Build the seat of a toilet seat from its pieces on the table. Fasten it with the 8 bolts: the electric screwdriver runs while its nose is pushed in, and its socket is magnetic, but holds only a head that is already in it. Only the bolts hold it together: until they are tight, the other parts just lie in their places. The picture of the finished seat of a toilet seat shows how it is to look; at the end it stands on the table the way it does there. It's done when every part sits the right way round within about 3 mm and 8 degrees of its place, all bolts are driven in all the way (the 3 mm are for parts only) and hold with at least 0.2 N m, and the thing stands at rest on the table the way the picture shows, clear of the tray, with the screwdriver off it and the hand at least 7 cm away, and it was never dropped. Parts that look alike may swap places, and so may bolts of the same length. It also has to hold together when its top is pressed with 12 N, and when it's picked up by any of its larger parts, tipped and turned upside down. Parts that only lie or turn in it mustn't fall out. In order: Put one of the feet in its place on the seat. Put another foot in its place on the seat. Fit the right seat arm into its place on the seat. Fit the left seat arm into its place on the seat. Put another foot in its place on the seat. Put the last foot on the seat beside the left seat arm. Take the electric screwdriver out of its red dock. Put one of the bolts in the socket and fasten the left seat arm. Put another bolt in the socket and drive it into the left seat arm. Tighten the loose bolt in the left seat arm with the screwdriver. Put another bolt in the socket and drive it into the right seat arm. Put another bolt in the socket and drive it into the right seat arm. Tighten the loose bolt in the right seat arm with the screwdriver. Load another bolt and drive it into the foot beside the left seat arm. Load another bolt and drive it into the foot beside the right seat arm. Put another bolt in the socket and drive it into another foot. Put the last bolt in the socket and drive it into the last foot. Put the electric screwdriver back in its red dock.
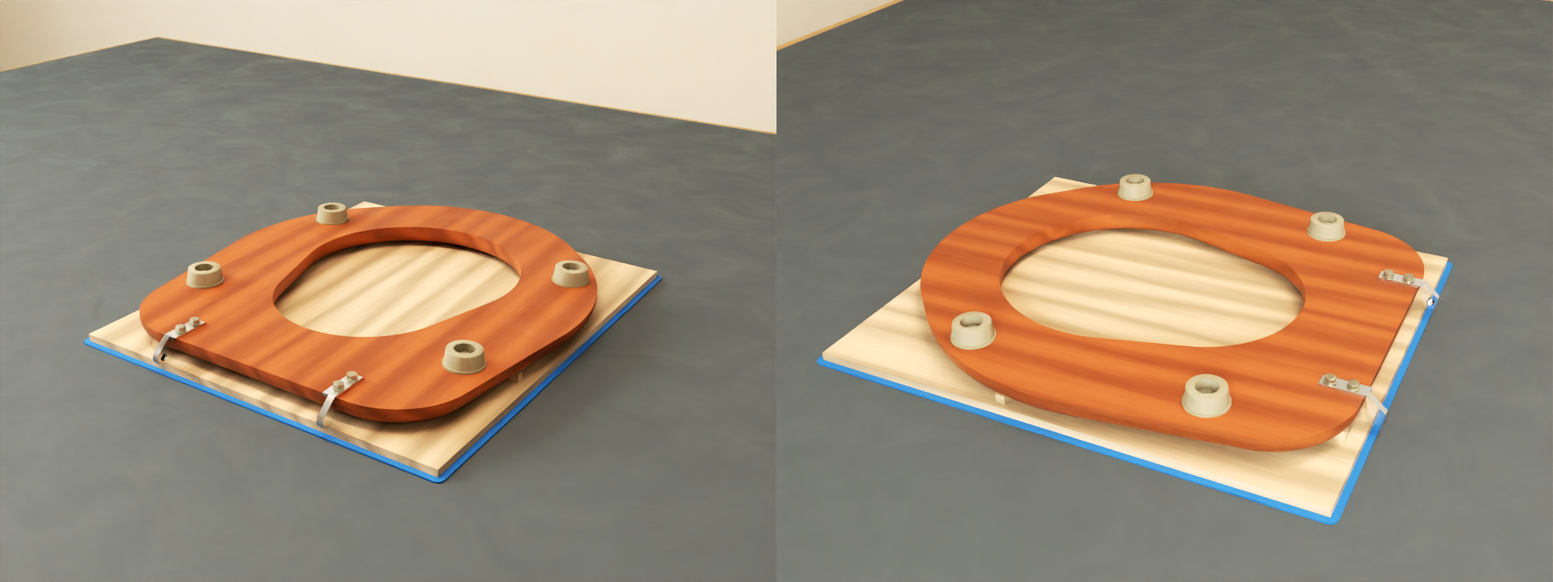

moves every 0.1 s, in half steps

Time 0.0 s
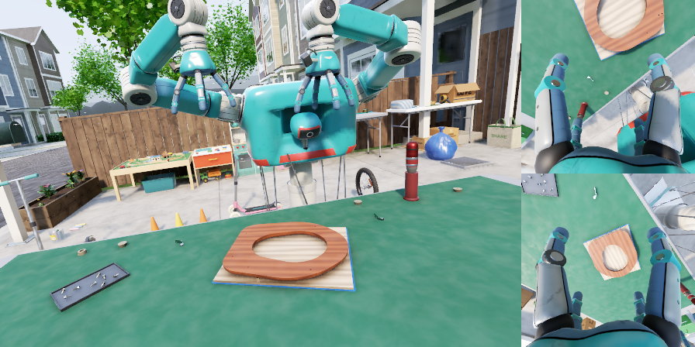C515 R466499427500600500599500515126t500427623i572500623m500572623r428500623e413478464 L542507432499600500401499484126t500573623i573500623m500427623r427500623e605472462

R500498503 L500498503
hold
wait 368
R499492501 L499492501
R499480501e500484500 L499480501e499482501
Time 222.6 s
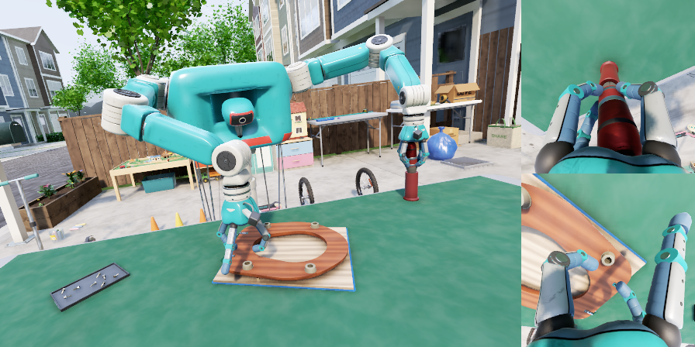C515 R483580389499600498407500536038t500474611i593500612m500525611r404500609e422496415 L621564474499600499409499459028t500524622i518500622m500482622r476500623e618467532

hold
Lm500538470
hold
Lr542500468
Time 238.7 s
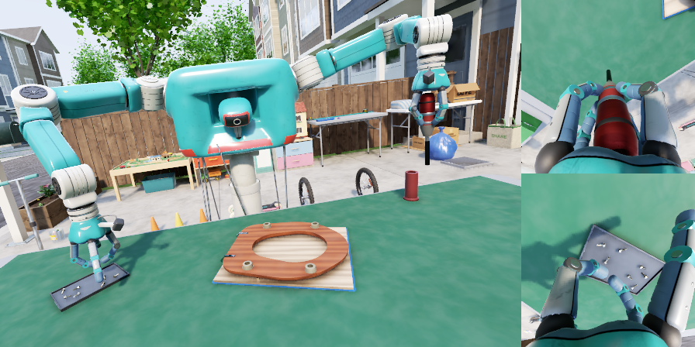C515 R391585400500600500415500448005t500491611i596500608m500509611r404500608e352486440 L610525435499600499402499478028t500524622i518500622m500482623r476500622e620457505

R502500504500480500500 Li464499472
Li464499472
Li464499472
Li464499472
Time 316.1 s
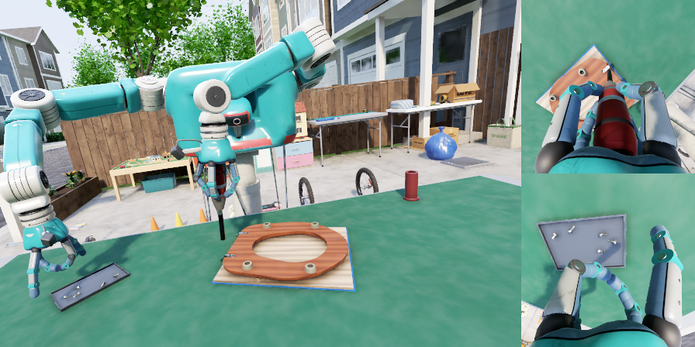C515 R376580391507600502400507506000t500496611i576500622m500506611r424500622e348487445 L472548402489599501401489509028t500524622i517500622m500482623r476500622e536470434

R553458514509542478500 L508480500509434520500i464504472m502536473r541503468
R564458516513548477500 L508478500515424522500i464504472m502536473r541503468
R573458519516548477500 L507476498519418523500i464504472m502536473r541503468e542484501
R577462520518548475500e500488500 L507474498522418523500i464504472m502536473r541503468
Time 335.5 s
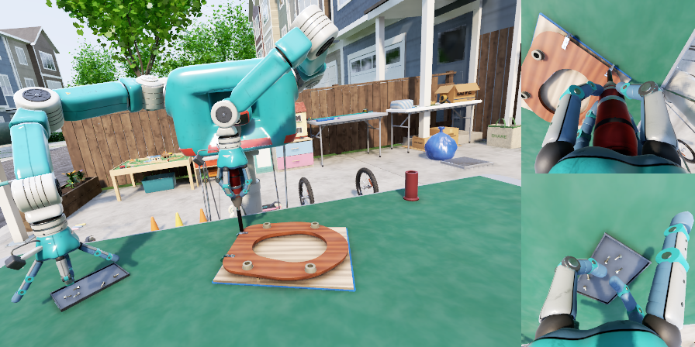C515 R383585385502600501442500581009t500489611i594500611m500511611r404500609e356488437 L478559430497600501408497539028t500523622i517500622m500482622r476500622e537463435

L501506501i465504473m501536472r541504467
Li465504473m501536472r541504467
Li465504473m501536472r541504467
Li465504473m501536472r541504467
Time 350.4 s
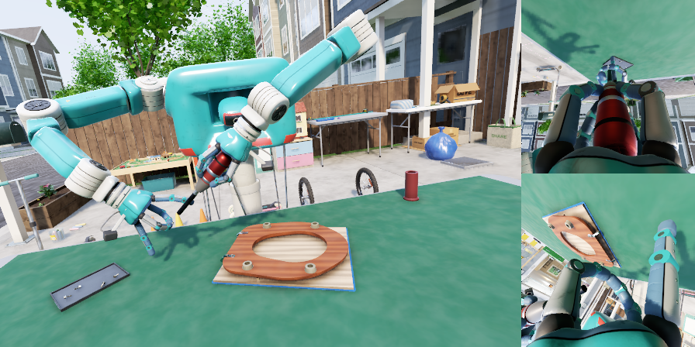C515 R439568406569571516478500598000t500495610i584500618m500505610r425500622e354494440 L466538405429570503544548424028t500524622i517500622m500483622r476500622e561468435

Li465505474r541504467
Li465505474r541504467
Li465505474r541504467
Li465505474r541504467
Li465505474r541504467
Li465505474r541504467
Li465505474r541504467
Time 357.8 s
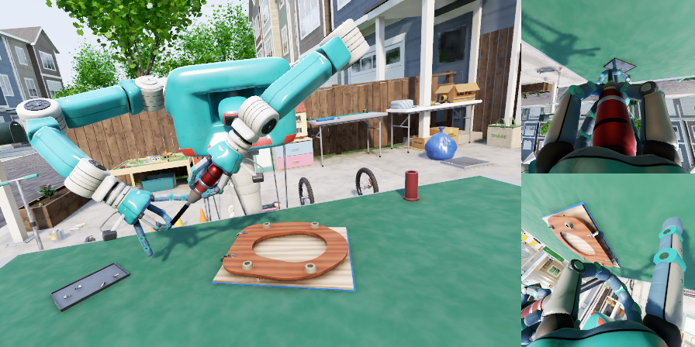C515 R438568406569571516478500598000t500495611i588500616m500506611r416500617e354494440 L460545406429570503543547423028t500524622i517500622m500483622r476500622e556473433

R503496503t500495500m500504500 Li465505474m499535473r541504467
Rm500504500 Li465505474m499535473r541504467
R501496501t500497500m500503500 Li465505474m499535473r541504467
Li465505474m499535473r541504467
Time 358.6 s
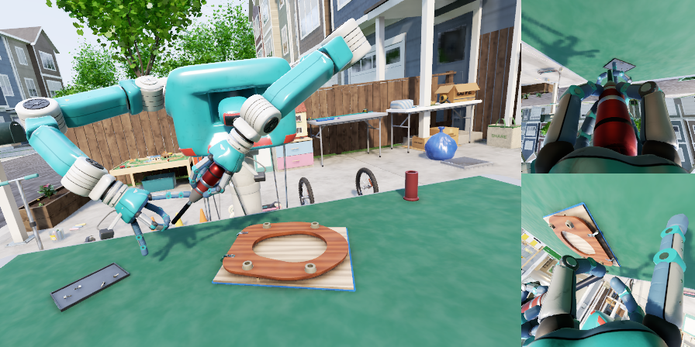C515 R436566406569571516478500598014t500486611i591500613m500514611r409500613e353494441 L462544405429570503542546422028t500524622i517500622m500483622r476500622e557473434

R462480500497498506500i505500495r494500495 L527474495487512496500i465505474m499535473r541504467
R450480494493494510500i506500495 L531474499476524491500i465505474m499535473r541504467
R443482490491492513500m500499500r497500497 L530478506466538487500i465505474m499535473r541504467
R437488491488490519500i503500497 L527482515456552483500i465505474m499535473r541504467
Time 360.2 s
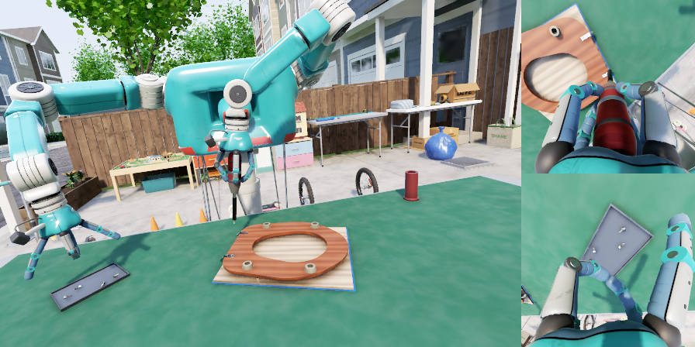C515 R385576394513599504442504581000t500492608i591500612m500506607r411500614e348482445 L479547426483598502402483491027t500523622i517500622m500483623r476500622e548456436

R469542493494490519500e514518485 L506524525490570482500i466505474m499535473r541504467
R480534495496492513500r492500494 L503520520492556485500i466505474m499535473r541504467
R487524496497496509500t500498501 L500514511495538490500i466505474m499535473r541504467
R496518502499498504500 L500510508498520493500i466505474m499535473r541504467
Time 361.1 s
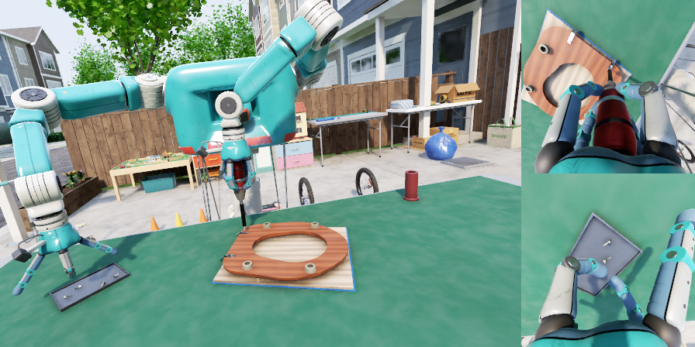C515 R379585392502600502436500577009t500488611i596500608m500511611r404500608e351487442 L481554430496600501407496537027t500523622i517500622m500483622r476500622e540458435

Li466505474m499535473r541504467
Li466505474m499535473r541504467
Li466505474m499535473r541504467
Li466505474m499535473r541504467
Li466505474m499535473r541504467
Li466505474m499535473r541504467
Li466505474m499535473r541504467
Li466505474m499535473r541504467
Li466505474m499535473r541504467
Li466505474m499535473r541504467
Li466505474m499535473r541504467
Li466505474m499535473r541504467
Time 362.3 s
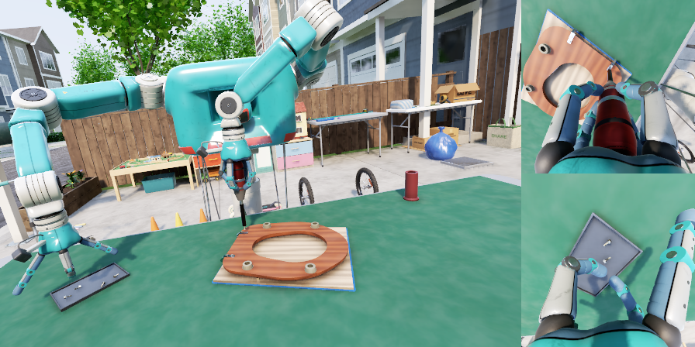C515 R379585392502600502436500577009t500488611i596500608m500511611r404500608e351487442 L481554430496600501407496537027t500523622i517500622m500483622r476500622e541458435

Li466505474m499535473r541504467
Li466505474m499535473r541504467
Li466505474m499535473r541504467
L501496501i466505474m499535473r541504467
L501498501i466505474m499535473r541504467
L501502501i466505474m499535473r541504467
L501502501i466505474m499535473r541504467
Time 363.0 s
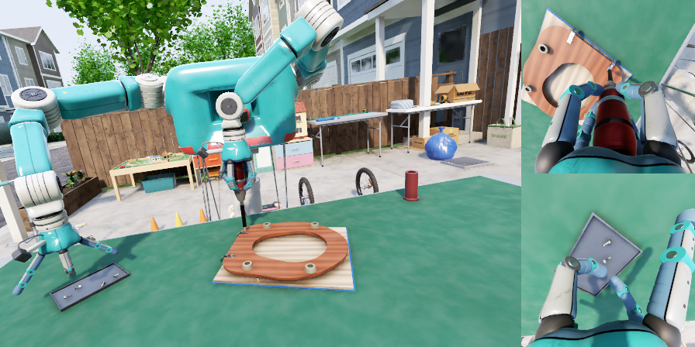C515 R379585392502600502436500577009t500488611i596500608m500511611r404500608e351487442 L481554430496600501407496537027t500523622i517500622m500483622r476500622e541458435

L501500501i466505474m499535473r541504467
L501500501i466505474m499535473r541505467
L501500501i466505474m499535473r541505467
L499500501i466505474m499535473r541505467
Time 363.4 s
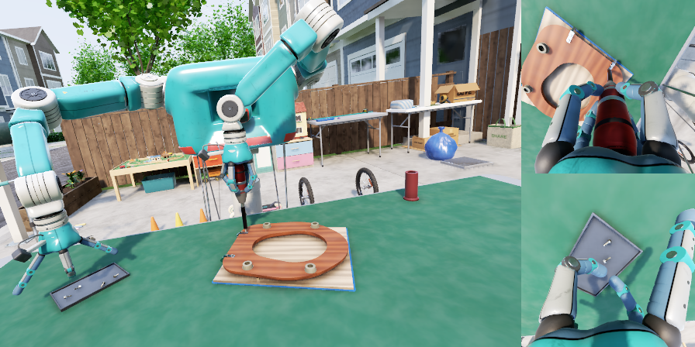C515 R379585392502600502436500577009t500488611i596500608m500511611r404500608e351487442 L481556430496600501407496537027t500523622i517500622m500483622r476500622e541459435

L499500501i466505474m499535473r541505467
Li466505474m499535473r541505467
L500498503i466505474m499535473r541505467
L500500503i466505474m499535473r541505467
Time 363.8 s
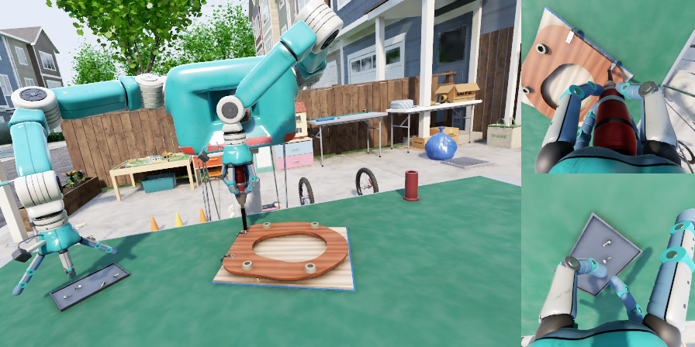C515 R379585392502600502436500577009t500488611i596500608m500511611r404500608e351487442 L481557430496600501407496537027t500523622i517500622m500483622r476500622e540460435

L501502501i466505474m499535473r541505467
L501500501i466505474m499535473r541505467
L500498503i466505474m499535473r541505467
L499498501i466505474m499535473r541505467
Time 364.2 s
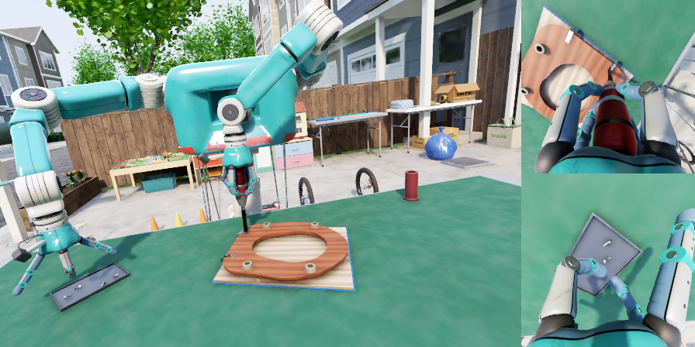C515 R379585392502600502436500577009t500488611i596500608m500511611r404500608e351487442 L481558430496600501407496537027t500523622i517500622m500483622r476500622e540460435

Li466505474m499535473r541505467
L500496503i466505474m499535473r541505467
Li466505474m499535473r541505467
Li466505475m499535473r541505467
Li466505475m499535473r541505467
Li466505475m499535473r541505467
Li466505475m499535473r541505467
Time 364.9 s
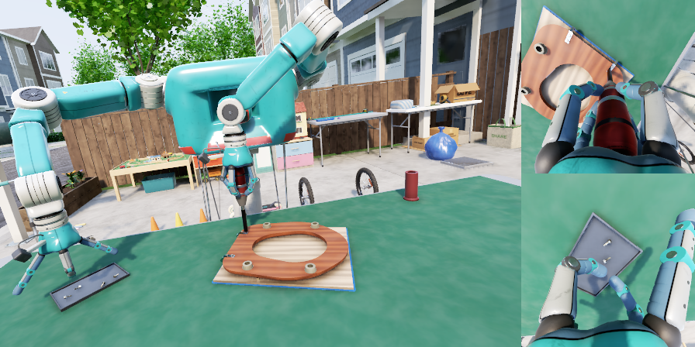C515 R379585392502600502436500577009t500488611i596500608m500511611r404500608e351487442 L481558430496600501407496537027t500523622i517500622m500483622r476500622e540460435

Li466505475m499535473r541505467
Li466505475m499535473r541505467
Li466505475m499535473r541505467
Li466505475m499535473r541505467
Li466505475m499535473r541505467
Li466505475m498535473r541505467
Li466505475m498535473r541505467
Li466505475m498535473r541505467
Li466505475m498535473r541505467
L500494503i466505475m498535473r541505467
L500492503i466505475m498535473r541505467
L499490501i466505475m498535473r541505467
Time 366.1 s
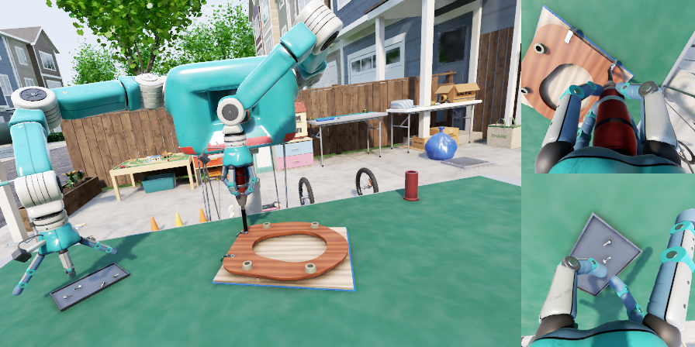C515 R379585392502600502436500577009t500488611i596500608m500511611r404500608e351487442 L481557430496600501407496537027t500523622i517500622m500483622r476500622e540460435

Li466505475m498535473r541505467
L501492501i466505475m498535473r541505467
Li466505475m498535473r541505467
L499496501i466505475m498535473r541505467
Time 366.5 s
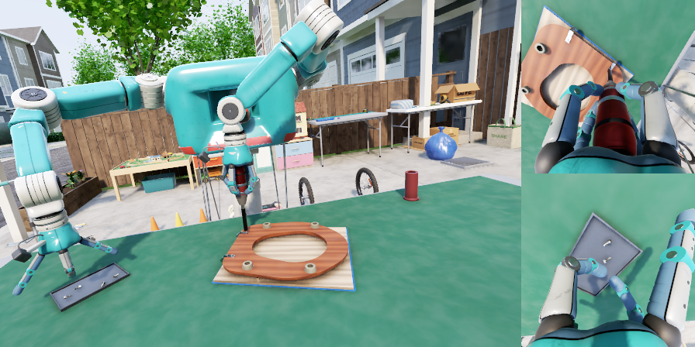C515 R379585392502600502436500577009t500488611i596500608m500511611r404500608e351487442 L481557430496600501407496537027t500523622i517500622m500483622r476500622e540460435

Li466505475m498535473r541505467
L500498503i466505475m498535473r541505467
L501498501i466505475m498535473r541505467
L501498501i466505475m498535473r541505467
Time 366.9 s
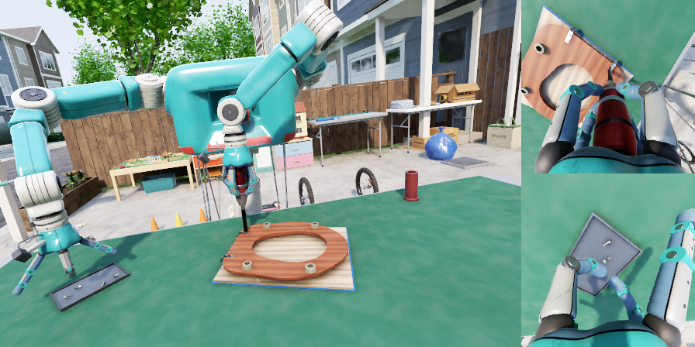C515 R379585392502600502436500577009t500488611i596500608m500511611r404500608e351487442 L481558430496600501407496537027t500523622i517500622m500483622r476500622e540460435

Li466505475m498535473r541505467
Li466505475m498535473r541505467
Li466505475m498535473r541505467
Li466505475m498535473r541505467
Li466505475m498535473r541505467
Li466505475m498535473r541505467
Li466505475m498535473r541505467
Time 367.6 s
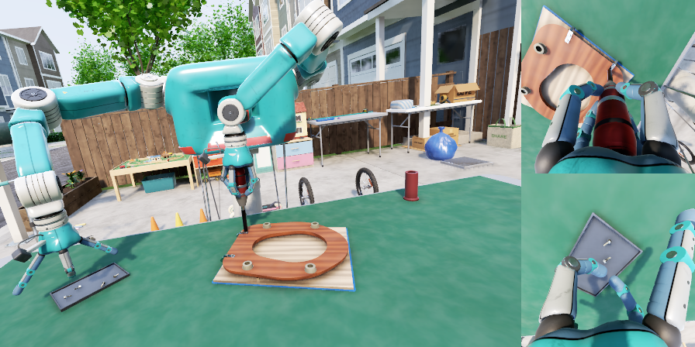C515 R379585392502600502436500577009t500488611i596500608m500511611r404500608e351487442 L481558430496600501407496537027t500523622i517500622m500483623r476500622e540461435

Li466505475m498535473r541505467
Li466505475m498535473r541505467
Li466505475m498535473r541505467
Li466505475m498535473r541505467
Li466505475m498535473r541505467
Li466505475m498535473r541505467
L499496501i466505475m498535473r541505467
L499498501i466505475m498535473r541505467
L500502503i466505475m498535473r541505467
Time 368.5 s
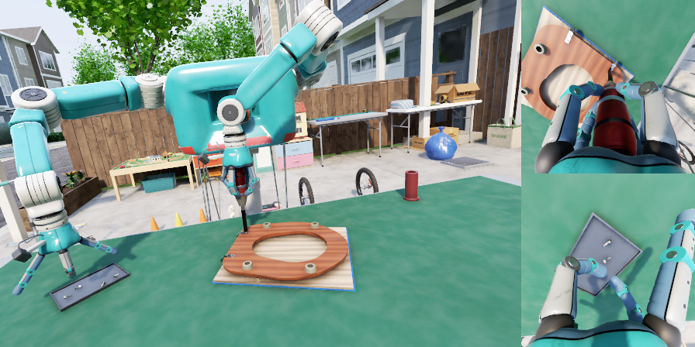C515 R379585392502600502436500577009t500488611i596500608m500511611r404500608e351487442 L481558430496600501407496537027t500523622i517500622m500483622r476500622e540461435

L500504503i466505475m498535473r541505467
L501506501i466505475m498535473r541505467
L501506501i466505475m498535473r541505467
L500506503i466505475m498535473r541505467
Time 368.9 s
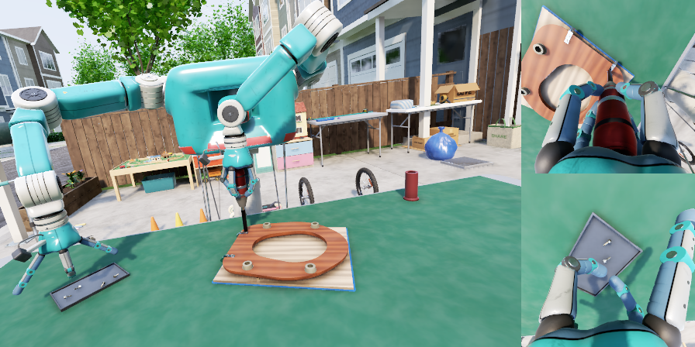C515 R379585392502600502436500577009t500488611i596500608m500511611r404500608e351487442 L481558430496600501407496537027t500523622i517500622m500483622r476500622e540461435

L500506503i466505475m498535473r541505467
L501506501i466505475m498535473r541505467
Li466505475m498535474r541505467
Li466505475m498535474r541505467
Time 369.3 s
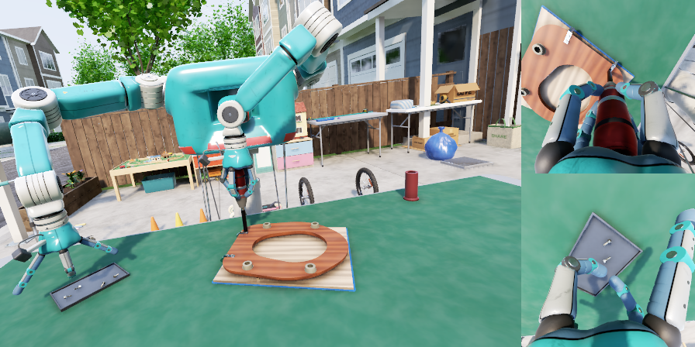C515 R379585392502600502436500577009t500488611i596500608m500511611r404500608e351487442 L481559430496600501407496537027t500523622i517500622m500483622r476500622e540462434

Li466505475m498535474r541505467
Li466505475m498535473r541505467
Li466505475m498535473r541505467
Li466505475m498535474r541505467
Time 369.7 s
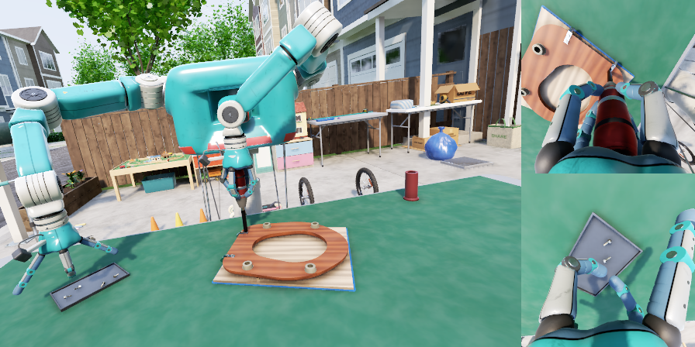C515 R379585392502600502436500577009t500488611i596500608m500511611r404500608e351487442 L481559430496600501407496537027t500523622i517500622m500483622r476500622e540462434

L501506501i466505475m498535474r541505467
Li466506475m498535474r541505467
Li466506475m498535474r541505467
Li466506475m498535474r541505467
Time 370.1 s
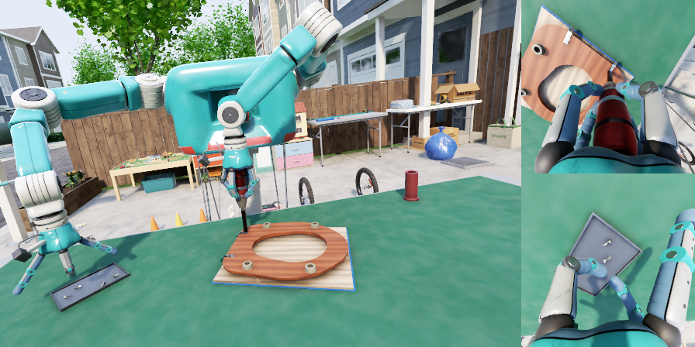C515 R379585392502600502436500577009t500488611i596500608m500511611r404500608e351487442 L481559430496600501407496537027t500523622i517500622m500483622r476500622e540462434

Li466506475m498535474r541505467
Li466506475m498535474r541505467
Li466506475m498535474r541505467
Li466506475m498535474r541505467
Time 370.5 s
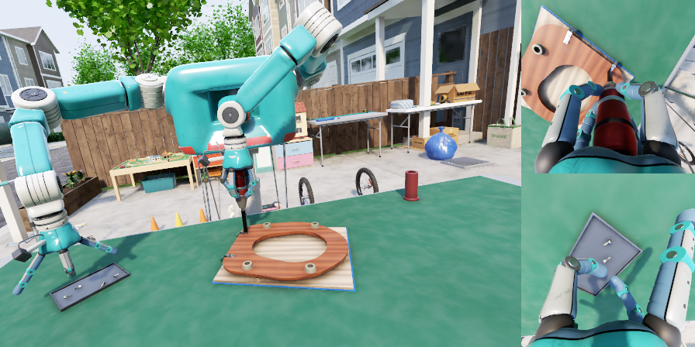C515 R379585392502600502436500577009t500488611i596500608m500511611r404500608e351487442 L481559430496600501407496537027t500523622i517500622m500483622r476500622e540462434

Li466506475m498535474r541505467
L501504501i466506475m498535474r541505467
Li466506475m498535474r541505467
Li466506475m498535474r541505467
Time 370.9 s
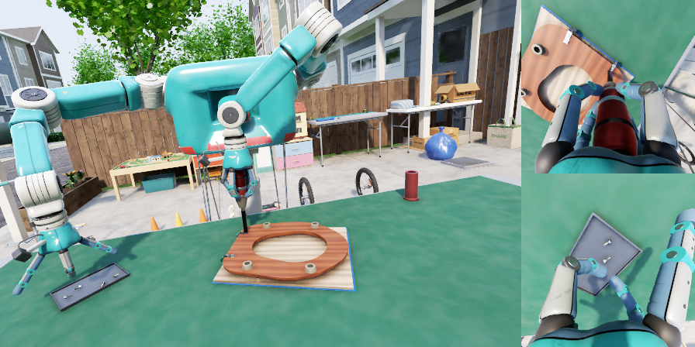C515 R379585392502600502436500577009t500488611i596500608m500511611r404500608e351487442 L481559430496600501407496537027t500523622i517500622m500483622r476500622e540462434

L500506503i466506475m498535474r541505467
Li466506475m498535474r541505467
Li466506475m498535474r541505467
Li466506475m498535474r541505467
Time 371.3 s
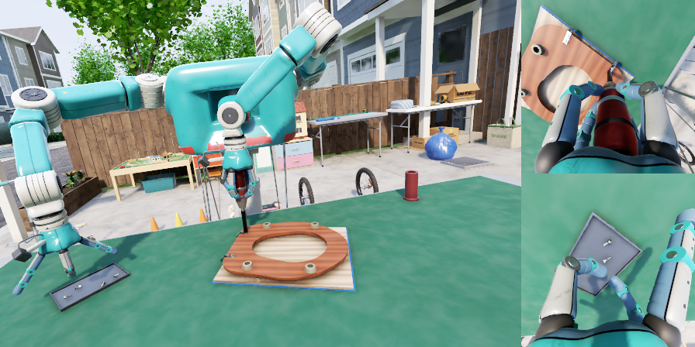C515 R379585392502600502436500577009t500488611i596500608m500511611r404500608e351487442 L481560430496600501407496537027t500523622i517500622m500483622r476500622e540462434

L503504500i466506475m498535474r541505467
L503506500i466506475m498535474r541505467
Li466506475m498535474r541505467
L501504501i466506475m498535474r541505467
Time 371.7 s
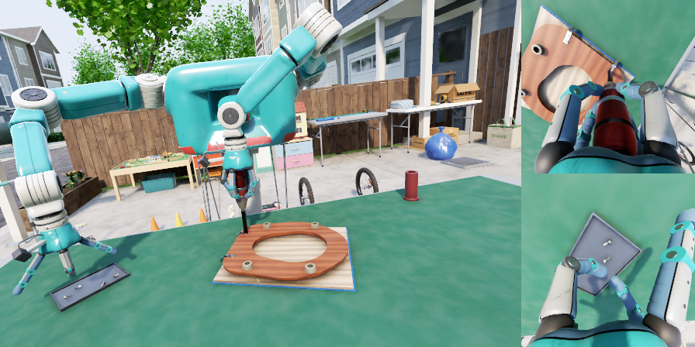C515 R379585392502600502436500577009t500488611i596500608m500511611r404500608e351487442 L481560430496600501407496537027t500523622i517500622m500483622r476500622e540462434

Li466506475m498535474r541505467
L500504503i466506475m498535474r541505467
Li466506475m498535474r541505467
Li466506475m498535474r541505467
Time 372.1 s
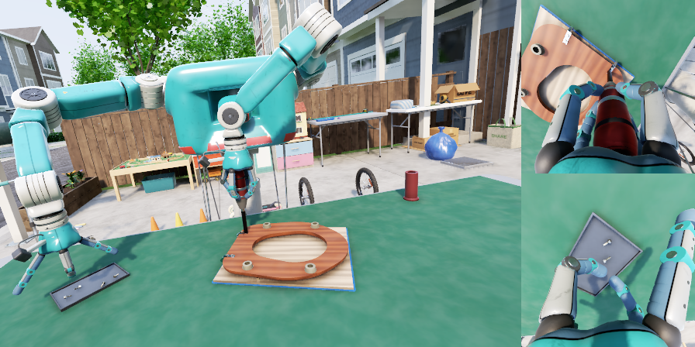C515 R379585392502600502436500577009t500488611i596500608m500511611r404500608e351487442 L481560430496600501407496537027t500523622i517500622m500483622r476500622e540462434

Li466506475m498535474r541505467
Li466506475m498535474r541505467
Li466506475m498535474r541505467
Li466506475m498535474r541505467
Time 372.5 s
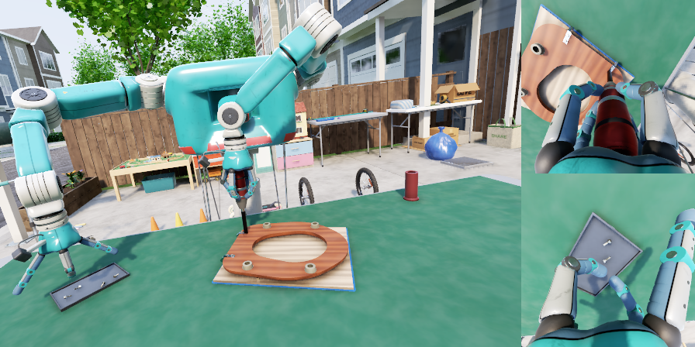C515 R379585392502600502436500577009t500488611i596500608m500511611r404500608e351487442 L481560430496600501407496536027t500523622i517500622m500483622r476500622e540462434

Li466506475m498535474r541505467
Li466506475m498535474r541505467
Li466506475m498535474r541505467
Li466506475m498535474r541505467
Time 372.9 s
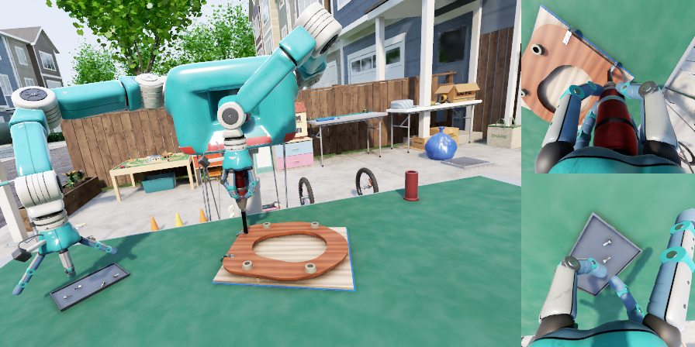C515 R379585392502600502436500577009t500488611i596500608m500511611r404500608e351487442 L481560430496600501407496537027t500523622i517500622m500483622r476500622e539462434

Li466506475m498535474r541505467
Li466506475m498535474r541505467
Li466506475m498535474r541505467
L501500501i466506475m498535474r541505467
